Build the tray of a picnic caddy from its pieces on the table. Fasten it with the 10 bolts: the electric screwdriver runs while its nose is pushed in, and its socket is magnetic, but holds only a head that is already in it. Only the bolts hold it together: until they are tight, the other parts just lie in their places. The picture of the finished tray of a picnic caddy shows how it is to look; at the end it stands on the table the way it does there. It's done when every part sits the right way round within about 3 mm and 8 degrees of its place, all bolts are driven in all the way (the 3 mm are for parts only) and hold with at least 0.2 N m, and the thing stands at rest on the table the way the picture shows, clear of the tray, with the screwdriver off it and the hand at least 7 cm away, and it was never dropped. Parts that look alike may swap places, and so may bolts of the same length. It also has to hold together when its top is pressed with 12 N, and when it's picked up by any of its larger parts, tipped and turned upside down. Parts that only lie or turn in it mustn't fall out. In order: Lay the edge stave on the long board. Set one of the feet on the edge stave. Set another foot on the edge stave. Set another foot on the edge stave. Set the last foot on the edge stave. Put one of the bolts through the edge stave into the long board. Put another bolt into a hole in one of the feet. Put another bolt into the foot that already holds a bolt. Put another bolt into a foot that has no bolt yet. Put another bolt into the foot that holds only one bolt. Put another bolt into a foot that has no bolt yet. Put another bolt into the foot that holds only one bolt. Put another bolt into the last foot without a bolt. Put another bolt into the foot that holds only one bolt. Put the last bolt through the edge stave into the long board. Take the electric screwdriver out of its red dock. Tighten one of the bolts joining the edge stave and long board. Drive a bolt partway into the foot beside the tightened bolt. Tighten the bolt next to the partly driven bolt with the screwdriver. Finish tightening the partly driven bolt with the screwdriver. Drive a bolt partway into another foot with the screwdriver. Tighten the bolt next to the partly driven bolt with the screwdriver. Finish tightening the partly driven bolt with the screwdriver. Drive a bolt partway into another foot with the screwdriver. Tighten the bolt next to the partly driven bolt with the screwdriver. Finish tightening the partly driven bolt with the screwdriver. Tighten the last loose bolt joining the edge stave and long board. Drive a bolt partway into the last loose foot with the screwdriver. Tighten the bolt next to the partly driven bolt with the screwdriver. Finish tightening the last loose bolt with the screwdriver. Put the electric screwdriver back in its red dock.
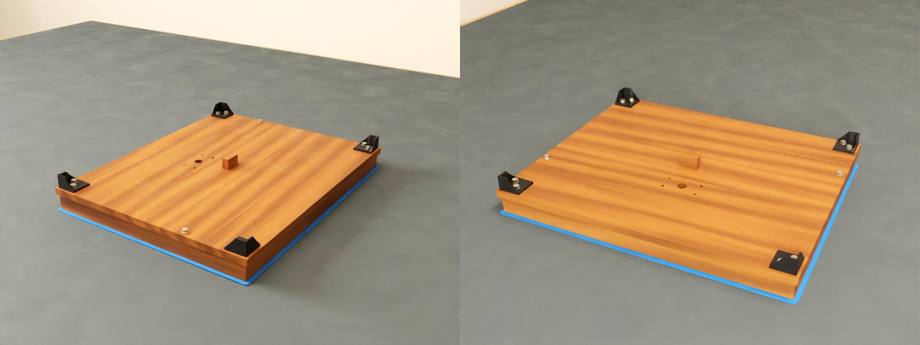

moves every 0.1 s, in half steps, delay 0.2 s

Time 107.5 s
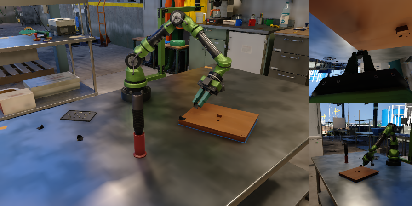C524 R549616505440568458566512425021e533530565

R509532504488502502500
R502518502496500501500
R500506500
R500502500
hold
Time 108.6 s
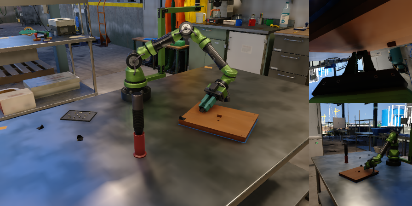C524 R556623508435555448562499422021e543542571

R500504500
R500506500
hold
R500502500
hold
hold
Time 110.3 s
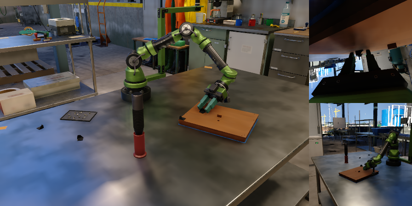C524 R555624508435555448562499422035e543543571

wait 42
R498486500502500498500
R498466500503500495500
R498456500513500483500
R494460501528500466479
R492470502536500456500
R492480502540500453500
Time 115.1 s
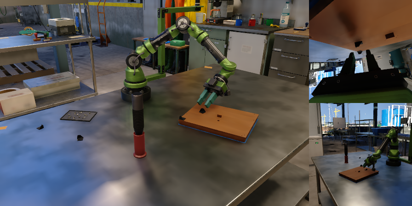C524 R555617508441565452562499422035e539536570

R492492502538500454500
R492502502535500459500
R494514501526500468500
R496526501517500480500
R498526500508500490500
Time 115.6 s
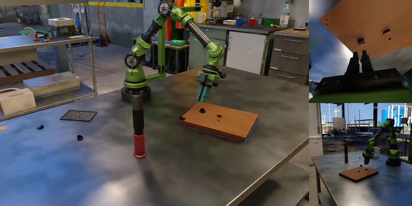C524 R553614508475595480562500422014e518517560

R500516500
hold
R500502500
hold
hold
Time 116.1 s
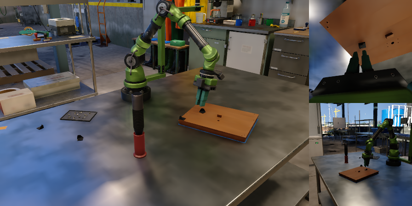C524 R552618509481597485562500422014e515516557

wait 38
R500502500
R500516500500496500500
R500530498500490500500
R500528498
R500518500
R500510500
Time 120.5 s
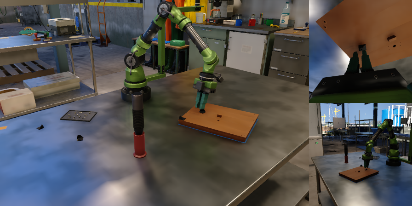C524 R552623508482597485566500425014e517517556

R500506500
hold
hold
R500500500500500500486
hold
hold
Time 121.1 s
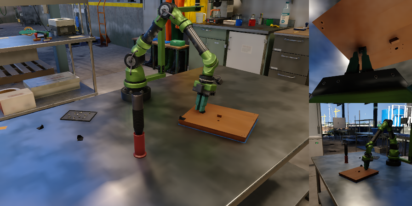C524 R552625508482597485566500425014e518518555

hold
hold
hold
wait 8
R500486500
R500466502500498500500
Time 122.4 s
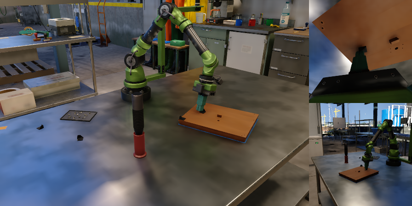C524 R552625508482597485566500425000e518518555

R505454524500492500500
R507454554500484500500
R509470578500478500500
R512488589500476500500
R510510582500476500500
